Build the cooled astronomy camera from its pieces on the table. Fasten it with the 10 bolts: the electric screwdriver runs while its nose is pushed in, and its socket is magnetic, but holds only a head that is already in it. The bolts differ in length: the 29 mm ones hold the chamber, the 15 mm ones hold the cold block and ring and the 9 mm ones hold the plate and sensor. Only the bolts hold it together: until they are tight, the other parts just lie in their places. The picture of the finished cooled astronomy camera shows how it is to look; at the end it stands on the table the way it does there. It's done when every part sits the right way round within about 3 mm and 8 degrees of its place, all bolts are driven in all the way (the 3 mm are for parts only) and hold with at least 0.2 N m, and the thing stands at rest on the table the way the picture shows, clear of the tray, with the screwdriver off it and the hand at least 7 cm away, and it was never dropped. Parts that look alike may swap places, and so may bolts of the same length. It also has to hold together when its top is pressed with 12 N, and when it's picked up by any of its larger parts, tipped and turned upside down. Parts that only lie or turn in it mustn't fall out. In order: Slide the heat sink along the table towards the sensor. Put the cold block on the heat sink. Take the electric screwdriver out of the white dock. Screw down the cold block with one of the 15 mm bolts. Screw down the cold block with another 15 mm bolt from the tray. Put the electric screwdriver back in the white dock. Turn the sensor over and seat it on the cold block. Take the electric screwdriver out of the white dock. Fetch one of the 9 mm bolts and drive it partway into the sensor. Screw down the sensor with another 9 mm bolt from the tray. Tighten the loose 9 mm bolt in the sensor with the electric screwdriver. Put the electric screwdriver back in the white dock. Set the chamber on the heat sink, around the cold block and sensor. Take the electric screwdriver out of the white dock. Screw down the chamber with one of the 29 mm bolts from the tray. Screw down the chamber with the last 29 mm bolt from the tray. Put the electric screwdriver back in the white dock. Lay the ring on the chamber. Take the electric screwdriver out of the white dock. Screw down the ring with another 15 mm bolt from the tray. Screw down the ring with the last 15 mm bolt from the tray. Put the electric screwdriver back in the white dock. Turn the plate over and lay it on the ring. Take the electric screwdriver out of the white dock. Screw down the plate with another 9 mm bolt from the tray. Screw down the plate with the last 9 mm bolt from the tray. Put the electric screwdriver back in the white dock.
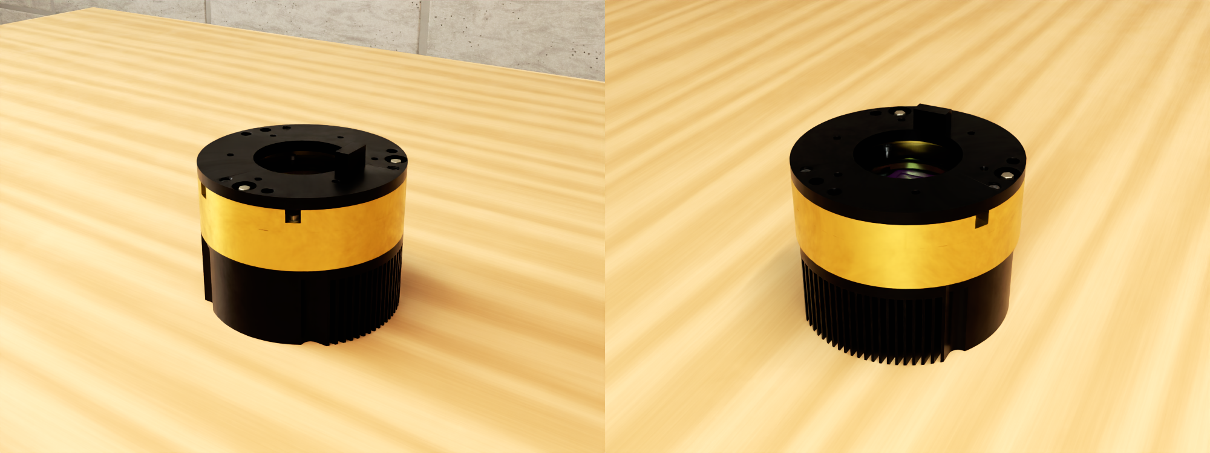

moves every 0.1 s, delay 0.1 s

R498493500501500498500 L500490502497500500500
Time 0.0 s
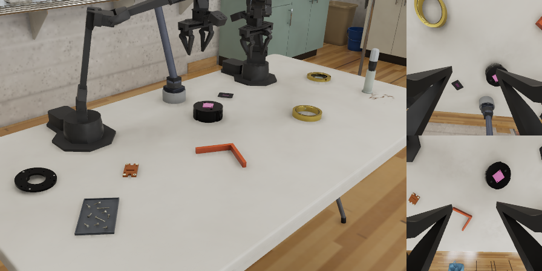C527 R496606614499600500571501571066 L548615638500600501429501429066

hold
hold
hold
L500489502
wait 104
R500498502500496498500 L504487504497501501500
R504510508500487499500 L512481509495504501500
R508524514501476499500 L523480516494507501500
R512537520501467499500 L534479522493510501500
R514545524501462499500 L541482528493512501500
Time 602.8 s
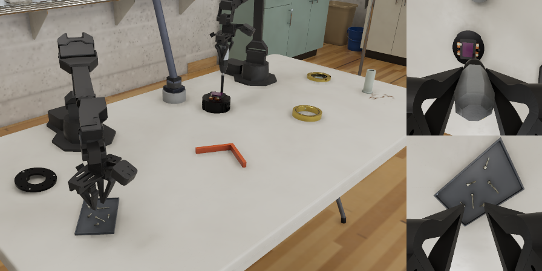C527 R438666474500600502553498585031 L520628667495600495531506595033

hold
hold
hold
L499495501
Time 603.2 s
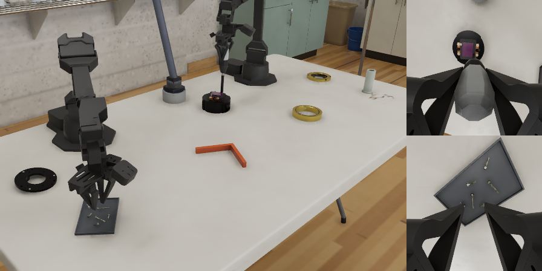C527 R438666474500600502553498585031 L520628667495600495531507595033

hold
hold
hold
hold
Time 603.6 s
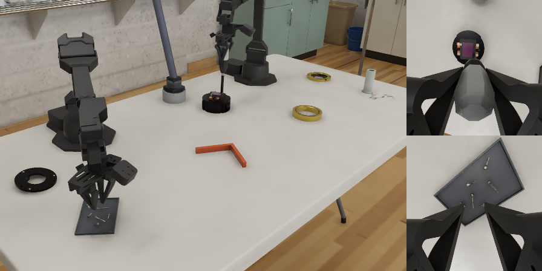C527 R438666474500600502553498585031 L520628667495600495531507595033

L499495501
hold
hold
hold
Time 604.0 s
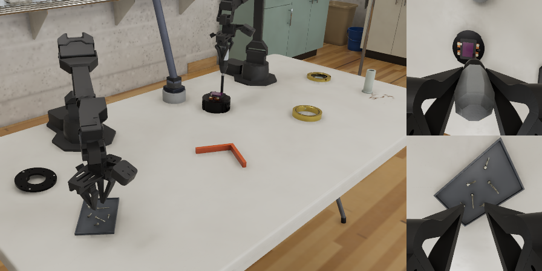C527 R438666474500600502553498585031 L520629667495600495530507595033

L499495501
hold
hold
hold
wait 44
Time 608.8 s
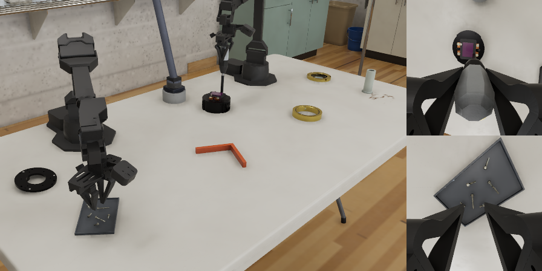C527 R438666474500600502553498585031 L520629667495600494531507595033

hold
L499493501
L498486500497500502500
L498480499
L497478498498500502500
L495478498498500501500
L491479495499500501500
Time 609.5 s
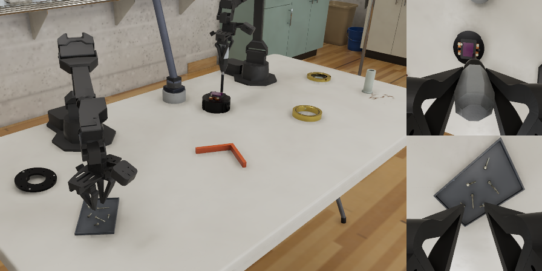C527 R438666474500600502553498585031 L520626666495600494531507595033

L486481492
L481484488500500501500
L478487485500500501500
L475490482501501501500
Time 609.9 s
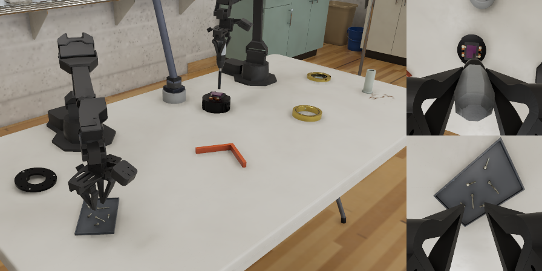C527 R438666474500600502553498585031 L516623664495600496531506595033

L475493481
L479496485500501501500
L485498489
L490499494499500501500
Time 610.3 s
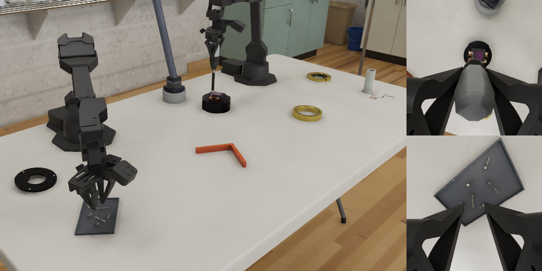C527 R438666474500600502553498585031 L510623659496600498531503595033

L494499497
L496497499499500501500
hold
L498494499
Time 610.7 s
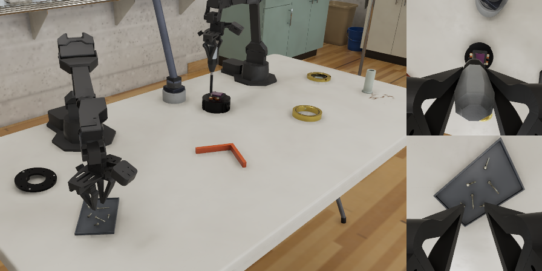C527 R438666474500600502553498585031 L508625658496600499531502595033

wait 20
L499493498
L501494497
L501494495
L501492494
L501491494
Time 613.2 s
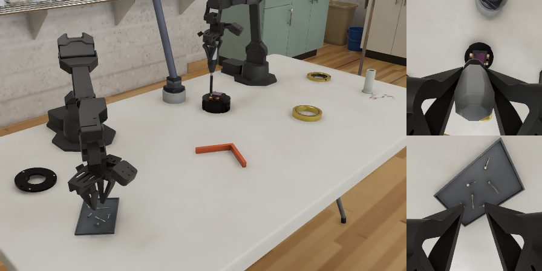C527 R438666474500600502553498585031 L509626658496600499532502595033

hold
hold
hold
hold
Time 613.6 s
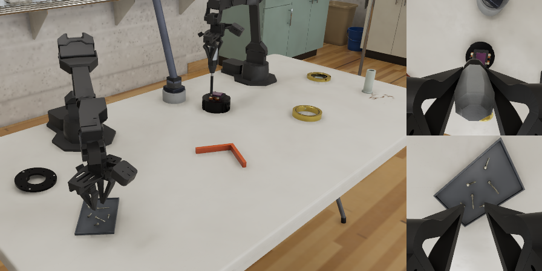C527 R438666474500600502553498585031 L509626657496600499532502595033

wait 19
L499491500
L499490502
L499490503
hold
hold
hold
hold
hold
hold
hold
hold
hold
hold
hold
hold
hold
hold
L499488503
L500487504
L500486504
L500486504
hold
hold
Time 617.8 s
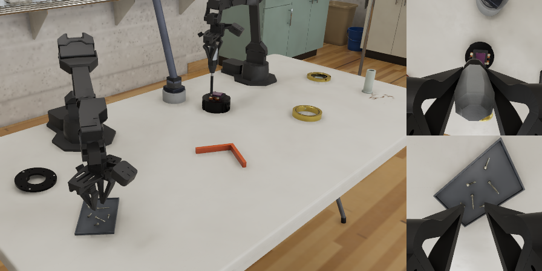C527 R438667474500600502553498585031 L509626657497600500532501595033

hold
hold
hold
hold
hold
hold
hold
hold
hold
hold
hold
hold
L499487502
L499489502
L498489501
hold
hold
hold
hold
hold
hold
hold
hold
L499489501
hold
hold
hold
hold
hold
L500490500
L501490499
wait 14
L500490500
hold
hold
L499491501
L499492501
L499493501
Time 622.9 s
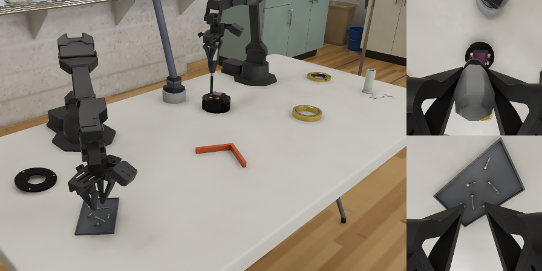C527 R438667474500600502553498585031 L509626657496600500532501595033

hold
L499493501
hold
hold
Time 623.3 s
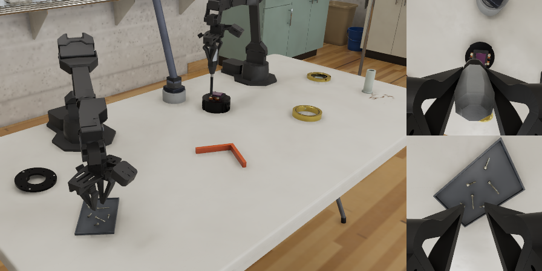C527 R438667474500600502553498585031 L509627657497600500532501595033

hold
hold
hold
hold
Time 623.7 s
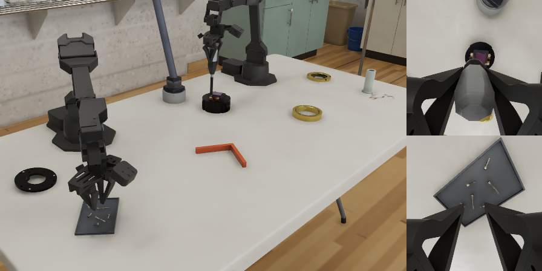C527 R438667474500600502553498585031 L509627657497600500532501595033

hold
hold
hold
hold
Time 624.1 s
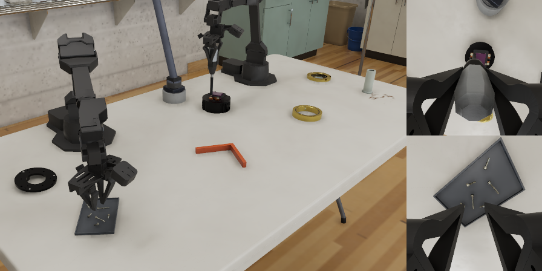C527 R438667474500600502553498585031 L509627657497600500532501595033

hold
hold
hold
hold
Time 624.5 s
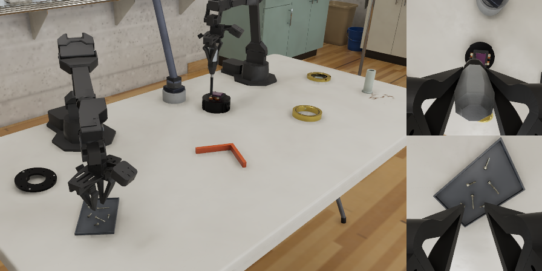C527 R438667474500600502553498585031 L509627657497600500532501595033

hold
L499491501
L499492501
L499494501
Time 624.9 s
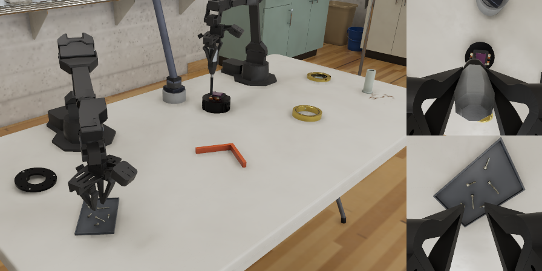C527 R438667474500600502553498585031 L509627657497600500532501595033

L499495501
L499496501
hold
hold
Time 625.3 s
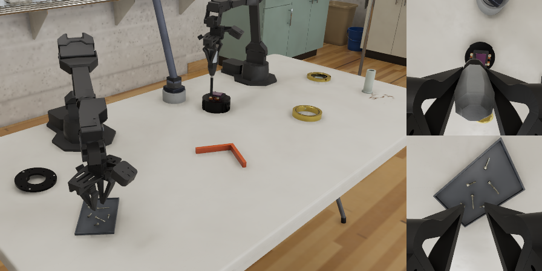C527 R438667474500600502553498585031 L509628657497600500531501595033

L499493501
hold
hold
L499492501
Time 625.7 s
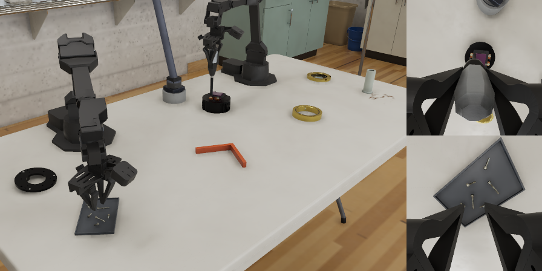C527 R438667474500600502553498585031 L509628657496600500531502595033

hold
hold
L499492502
hold
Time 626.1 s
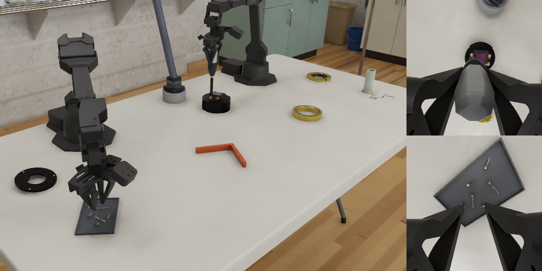C527 R438667474500600502553498585031 L509628657496600500531502595033

hold
hold
hold
hold
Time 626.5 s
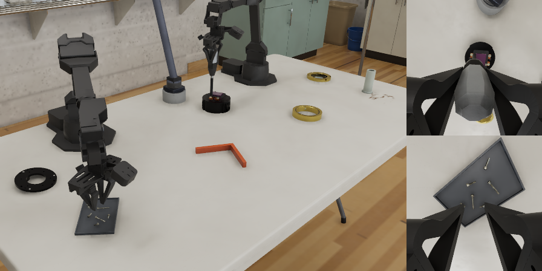C527 R438667474500600502553498585031 L509628657496600499531502595033

hold
hold
hold
hold
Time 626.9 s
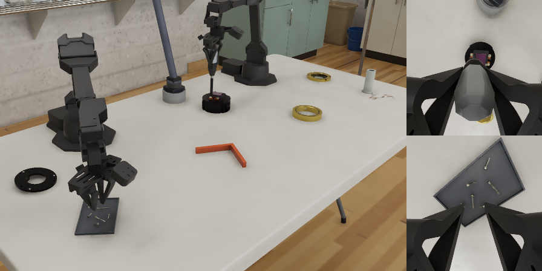C527 R438667474500600502553498585031 L509629657496600499531502595033

hold
hold
hold
hold
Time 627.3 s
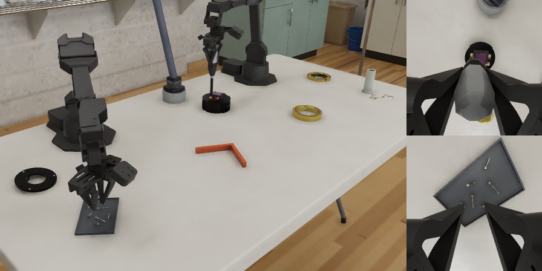C527 R438667474500600502553498585031 L509629657496600499531502595033

hold
L499492501
L499493501
hold
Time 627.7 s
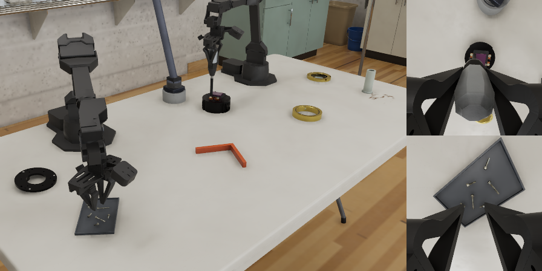C527 R438667474500600502553498585031 L509629657496600499531502595033

hold
hold
hold
hold
L499493501
hold
hold
hold
hold
hold
hold
hold
hold
L499493501
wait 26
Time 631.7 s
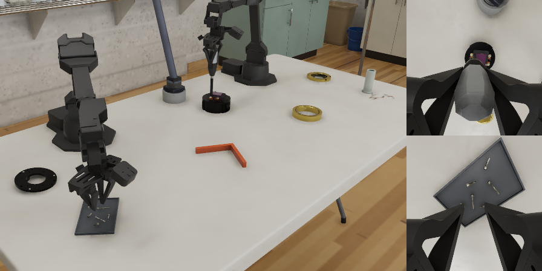C527 R438667474500600503553498585031 L509629657496600499531502595033

hold
hold
hold
L499493501
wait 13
L499490501498500501500
L499486500
L500479499498499501500
L501472498
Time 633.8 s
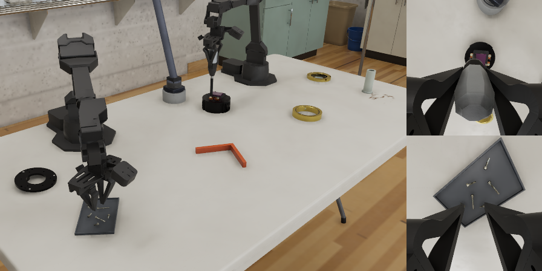C527 R438667474500600503553498585031 L509628657496600499531502595033

L507467494498496501500
L514467489498493501500
L525470482498488501500
L536475477497484501500
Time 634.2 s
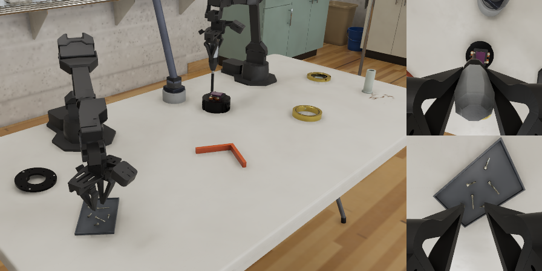C527 R438667474500600503553498585031 L510622656496600499529502596033

L547480473497479501500
L556483470497475502500
L563486470497472501500
L567488470497471501500
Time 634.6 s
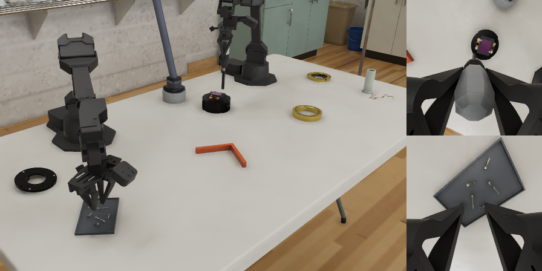C527 R438667474500600503553498585031 L522618649496600498509502600033

L570488473497471501500
L573486476497471501500
L574486481497471501500
L574488486497472501500
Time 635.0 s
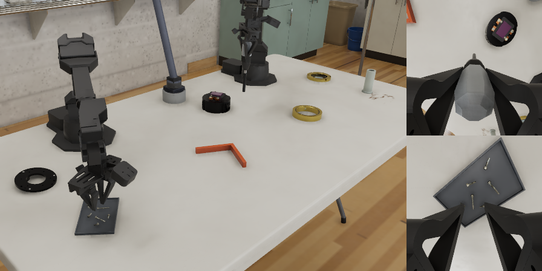C527 R438667474500600503553498585031 L543617641497600496478503598033

L571489490497473501500
L568488494497474501500
L568487497497474500500
L570486500497473500500
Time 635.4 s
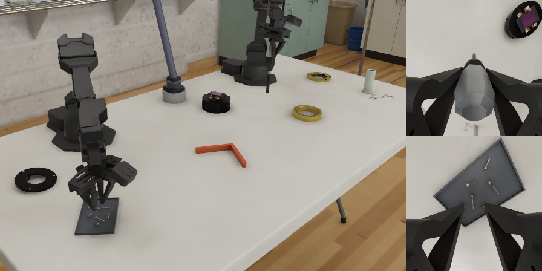C527 R438667474500600503553498585031 L565616637498600495450503587033

L572488502497473500500
L573489503496472500500
L572489507496472500500
L571487511496472500500
